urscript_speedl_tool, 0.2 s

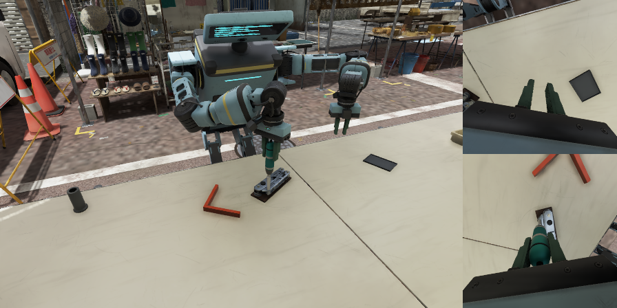R 118 469 751, 0 100 -1, -74 0 67, 31. L 452 521 1011, 0 100 -1, 99 0 -12, 24. Base. Camera 1413, -2 52 85, 100 3 0

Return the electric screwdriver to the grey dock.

speedl(in_tool([0.052, 0.054, -0.095, 0.00, 0.00, 0.00]), a=5) # right
rq_move(254) # right
speedl(in_tool([0.000, 0.000, 0.000, 0.00, 0.00, 0.00]), a=5) # left
rq_move(200) # left
set_base([0.000, 0.000, 0.00])
